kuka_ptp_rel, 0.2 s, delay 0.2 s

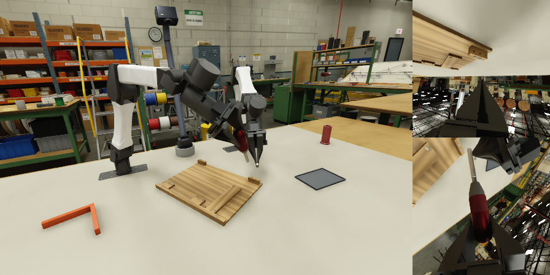R joints 33 21 75 32 72 37, 453 51 976, 46 66 -59, -26 74 62, 35. L joints 21 -13 138 3 84 -12, 391 161 841, 68 -38 -63, 55 83 10, 1. Camera 891 -222 1161, -88 34 -33, 38 93 -5

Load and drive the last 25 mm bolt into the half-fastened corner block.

R: GRIP(24.9)
L: PTP_REL {A1 1.41, A2 -1.56, A3 1.51, A4 -1.26, A5 0.42, A6 0.00}
L: GRIP(0.0)
